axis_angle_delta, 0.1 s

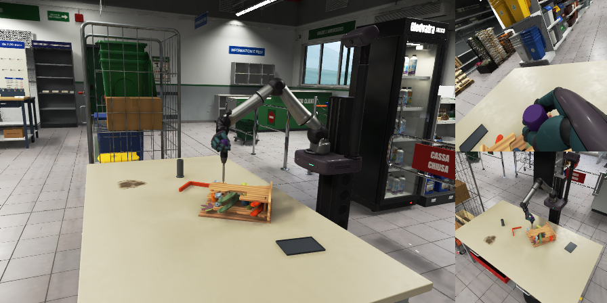R 633 65 261, -23 84 -49, 97 25 -2, 0, tips 16 41 122, 23 56 125, 6 56 124, -10 43 56, -22 42 51. Base. Camera 1202 1401 573, -38 -90 -22, -92 39 3

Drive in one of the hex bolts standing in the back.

position: 0.0 0.0 -0.1; rotation: -0.94 -0.35 0.04 0.1; gripper: 0.0; thumb: 0.2 1.3 -0.5; index: 0.0 -0.8 -0.3; middle: -0.1 -0.7 -0.3; ring: 0.0 0.0 0.0; little: 0.1 -0.1 0.0
